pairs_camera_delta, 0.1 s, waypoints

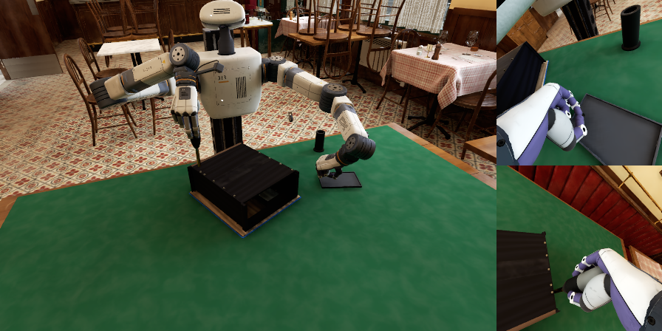R -167 -105 906, 3 81 59, 2 59 -81, 26, tips 16 23 124, 24 63 125, 6 65 125, -10 43 56, -22 42 51. L 302 46 1106, 13 75 65, 81 30 -51, 0, tips 18 -39 106, 20 -51 108, 7 -45 64, -10 -42 57, -21 -41 52. Base. Camera 1441, -4 -83 -55

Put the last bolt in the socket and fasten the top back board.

R: position x=+0 y=-1 z=+0 rotation rx=+0.0 ry=+0.0 rz=+0.1 grip=-15 thumb thumb_x=+1 thumb_y=+24 thumb_z=-7 index index_x=-2 index_y=-12 index_z=-4 middle middle_x=-1 middle_y=-13 middle_z=-5 ring ring_x=+0 ring_y=+0 ring_z=+0 little little_x=+1 little_y=-1 little_z=+1 | L: position x=+2 y=-5 z=-5 rotation rx=+0.1 ry=-14.4 rz=-10.3 thumb thumb_x=+1 thumb_y=-2 thumb_z=-1 index index_x=+0 index_y=+3 index_z=-3 middle middle_x=+0 middle_y=+0 middle_z=+0 ring ring_x=+0 ring_y=+0 ring_z=+0 little little_x=+1 little_y=+0 little_z=+0 | base forward=+0 left=+0 turn_left=+0.0
